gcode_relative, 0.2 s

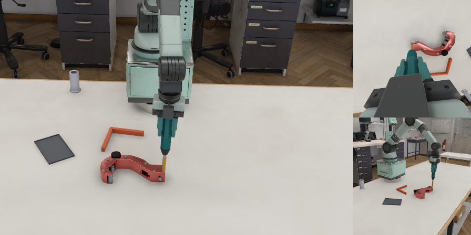R 503 19 209, 0 -3 -100, -7 -100 3, 32. Camera 1730 -39 1091, -83 6 -56, 4 100 5

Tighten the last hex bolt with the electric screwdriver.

G91 G1 X1.1 Y0.0 Z1.5 A0.0 B0.0 C0.0 S0.1
